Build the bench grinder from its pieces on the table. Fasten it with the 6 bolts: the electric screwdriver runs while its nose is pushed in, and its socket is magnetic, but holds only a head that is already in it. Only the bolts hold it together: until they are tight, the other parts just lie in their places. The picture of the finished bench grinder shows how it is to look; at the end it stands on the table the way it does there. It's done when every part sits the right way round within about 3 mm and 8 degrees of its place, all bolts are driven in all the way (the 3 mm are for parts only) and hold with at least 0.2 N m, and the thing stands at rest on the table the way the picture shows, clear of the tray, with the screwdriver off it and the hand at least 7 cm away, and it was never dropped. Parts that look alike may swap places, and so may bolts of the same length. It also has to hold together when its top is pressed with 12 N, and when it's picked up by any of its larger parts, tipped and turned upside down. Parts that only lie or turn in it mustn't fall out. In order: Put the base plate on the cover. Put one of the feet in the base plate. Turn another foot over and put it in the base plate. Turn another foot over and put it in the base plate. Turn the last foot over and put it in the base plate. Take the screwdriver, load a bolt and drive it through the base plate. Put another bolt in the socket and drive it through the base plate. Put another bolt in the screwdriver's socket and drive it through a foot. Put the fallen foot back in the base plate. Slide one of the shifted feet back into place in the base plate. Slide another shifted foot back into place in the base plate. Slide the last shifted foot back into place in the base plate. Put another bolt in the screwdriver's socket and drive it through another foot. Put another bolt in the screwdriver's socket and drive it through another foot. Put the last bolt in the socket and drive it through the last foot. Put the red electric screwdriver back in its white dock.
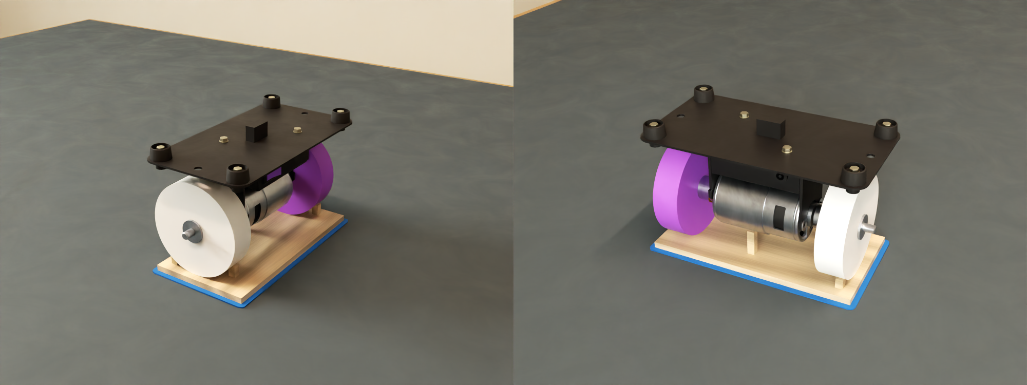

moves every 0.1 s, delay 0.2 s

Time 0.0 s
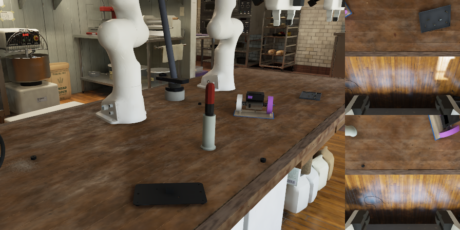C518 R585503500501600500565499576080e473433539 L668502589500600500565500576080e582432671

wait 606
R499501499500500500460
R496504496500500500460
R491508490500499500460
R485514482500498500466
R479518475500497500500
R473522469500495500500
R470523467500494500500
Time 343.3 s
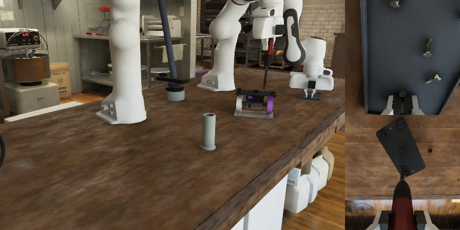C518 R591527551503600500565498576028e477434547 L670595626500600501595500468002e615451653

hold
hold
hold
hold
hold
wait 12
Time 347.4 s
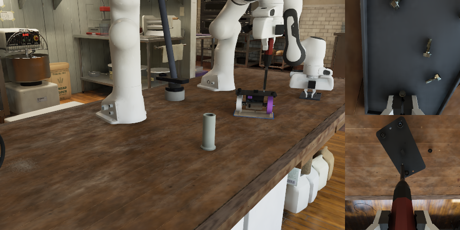C518 R591527551503600500565498576028e477434547 L670595626500600501595500468002e615451653

hold
hold
hold
hold
hold
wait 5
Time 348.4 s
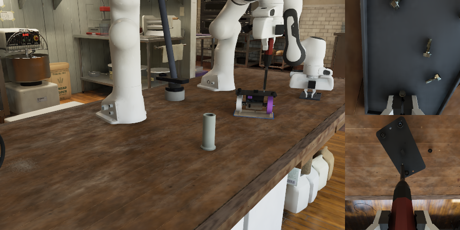C518 R591527551503600500565498576028e477434547 L670595626500600501595500468002e615451653

hold
hold
hold
hold
hold
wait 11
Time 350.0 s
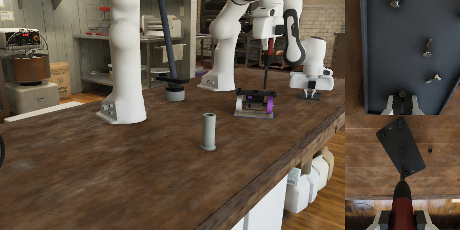C518 R591527551503600500565498576028e477434547 L670595626500600501595500468002e615451653

hold
hold
hold
hold
hold
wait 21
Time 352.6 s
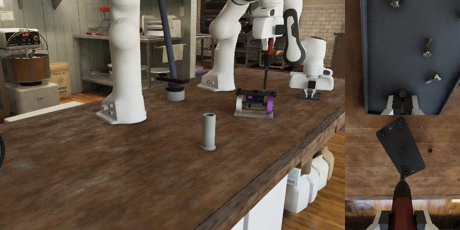C518 R591527551503600500565498576028e477434547 L670595626500600501595500468002e615451653

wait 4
L500500500500500500509
R500495500
R499489500
R501480501500496500500
R504473504500490500500
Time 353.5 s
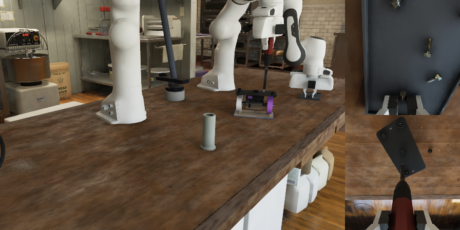C518 R591526551503600500565499576028e477434547 L670595626500600501595500468011e615450653

R510472512500484500500 L500496500
R516477521500478500500 L500490500500500500537
R519487527500474500500 L499481499498501502500
R520493529500472499500 L497472498494502505500
R519500528501472499500 L493465496490503508500
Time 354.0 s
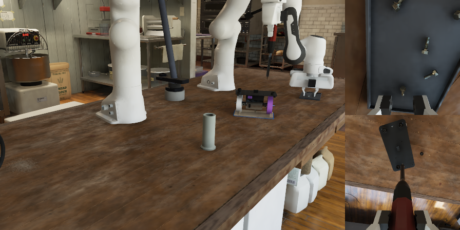C518 R596514557502600500542499591028e477434547 L670593626500600500595501468032e614449654

R519503528501472499500 L487463493486504511500
R519505526500471499500 L482463491483505513500
R519506526500471498500 L479464490481506515500
R519509525500472498500 L478466488480506515500
R519512525500472498500 L477468488479505515500
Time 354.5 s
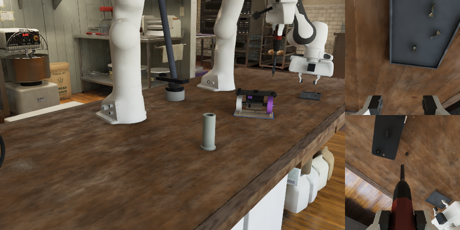C518 R606515572503600502489498599028e487438551 L664574623482596479591508460048e605440667

R517517524500472499500 L476470487478505515500
R516521522501474499500 L476472486477505515500
R513526517501478499500 L476473485477505515500
R509527510500483498500 L476474486476505515500
R504523505500490499500 L475474485476504514500
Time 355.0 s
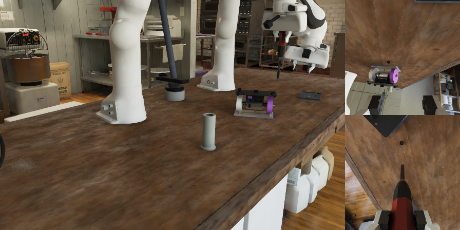C518 R615524584503600504441498581028e498445554 L651559616456574449584513447048e597436672

R501516501500496499500 L474476484476503514500
R500509500 L473477482476503513500
L472479481477502513500
L471481479478502512500
L470484476479501511500
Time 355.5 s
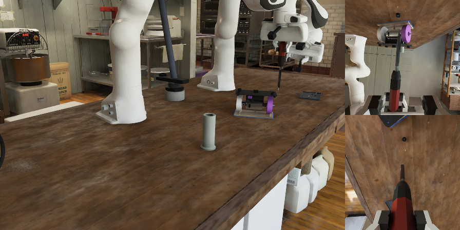C518 R616533586504600504431500572028e503448554 L638546607439536429578507437048e598436674

L472488476482501510500
L476492477486500508500
L483496482491500505500
L488499487
L494501493
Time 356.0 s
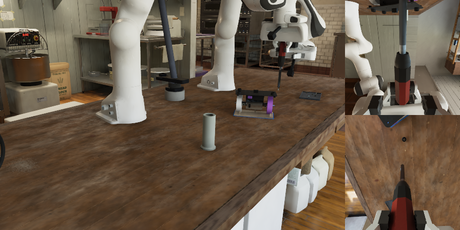C518 R616533586504600504431500573028e503448554 L624539595435503424576500435048e603438672

L497501497
hold
hold
hold
hold
hold
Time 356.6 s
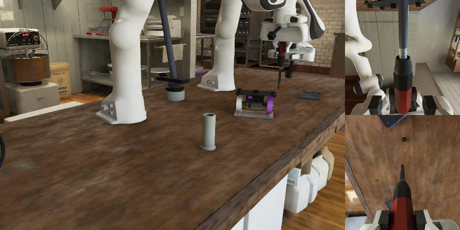C518 R616533586504600504431500573028e503448554 L622539593435501424576499435048e604439671

hold
hold
hold
hold
hold
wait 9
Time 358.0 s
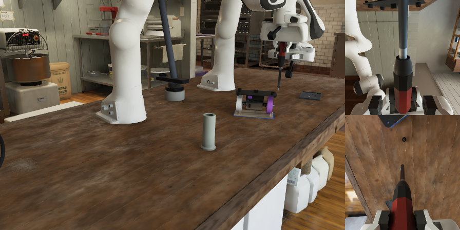C518 R616533586504600504431500573028e503448554 L622539593435501424576499435048e604439671

hold
hold
hold
hold
hold
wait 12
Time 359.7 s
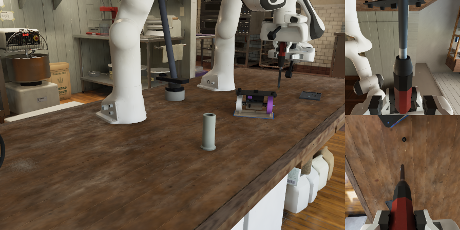C518 R616533586504600504431500573028e503448554 L622539593435501424576499435048e604439671

hold
hold
hold
hold
hold
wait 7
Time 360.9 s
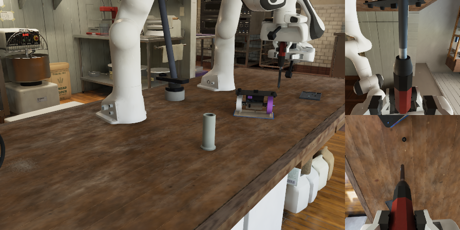C518 R616533586504600504431500573028e503448554 L622539593435501424576499435048e604439671

hold
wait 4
L498500498
L496500494
L492501490500501500500
L489501487
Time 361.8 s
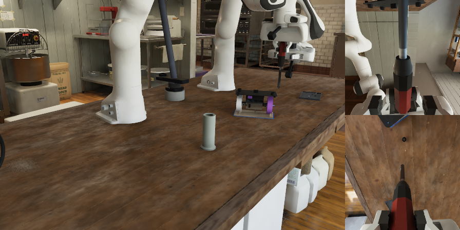C518 R616533586504600504431500573028e503448554 L621539592435501424576499435048e604439671

L489500487
L491500489
L494500492
L495500495
L497500497
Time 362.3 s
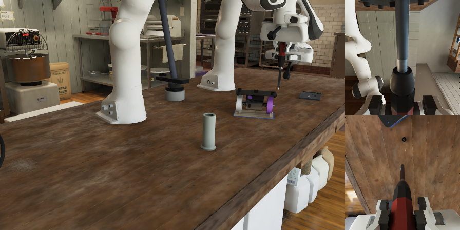C518 R616533586504600504431500573028e503448554 L617540587434500425575499434048e603439668

hold
hold
L500500500500500500497
hold
hold
